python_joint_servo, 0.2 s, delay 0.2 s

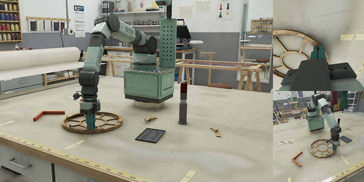R joints 4 65 13 81 -20 37 -80, 560 11 35, 0 0 -100, 99 14 0, 7. Camera 1460 827 465, -83 -52 -22, -53 85 0
arm.servo_j([0.072, 1.143, 0.232, 1.406, -0.357, 0.640, -1.392])
arm.gripper.move(0.007)

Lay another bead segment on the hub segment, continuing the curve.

arm.servo_j([0.073, 1.139, 0.232, 1.412, -0.356, 0.634, -1.390])
arm.gripper.move(0.022)
